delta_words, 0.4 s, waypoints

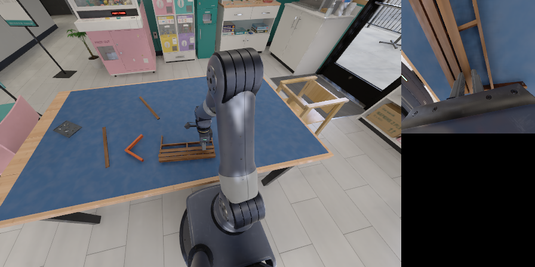R 18 652 397, 2 98 -20, -9 21 97, 18. Base. Camera 687, 0 80 60, 100 0 0

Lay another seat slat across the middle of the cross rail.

R right 0 open 15 B500500500
